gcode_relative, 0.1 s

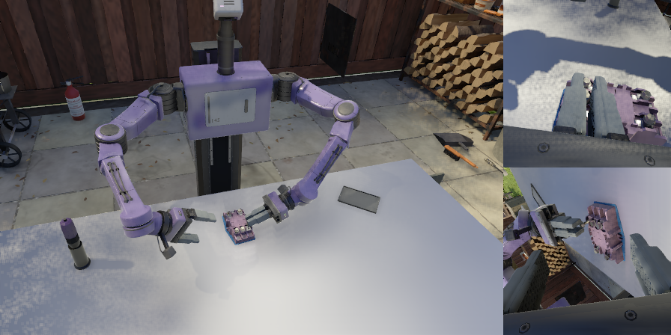R 590 -203 140, -16 82 -54, -3 -55 -83, 86. L 531 -35 70, 13 -96 -27, -99 -13 0, 10. Base. Camera 1320 -309 958, -74 25 -62, 29 96 4

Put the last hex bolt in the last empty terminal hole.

T2 G91 G1 X0.0 Y0.0 Z0.0 A0.0 B0.0 C0.0 S0.0
